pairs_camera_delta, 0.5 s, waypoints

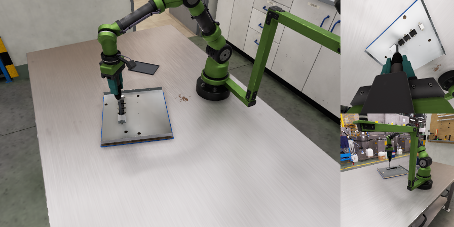R -208 -98 977, 0 74 67, 33 -63 70, 30. Camera 752, 0 -74 -67

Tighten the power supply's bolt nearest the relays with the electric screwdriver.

position x=+1 y=+11 z=+9 grip=-30
